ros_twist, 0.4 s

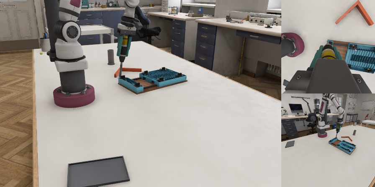R 259 118 913, -18 7 -98, 96 22 -16, 33. Camera -106 -1009 1186, 35 86 -38, 93 -38 0

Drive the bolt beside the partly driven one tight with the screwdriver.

twist: {linear: {x: -0.042, y: -0.009, z: 0.003}, angular: {x: 0.08, y: -0.31, z: -0.01}}
gripper: {position: 0.001}
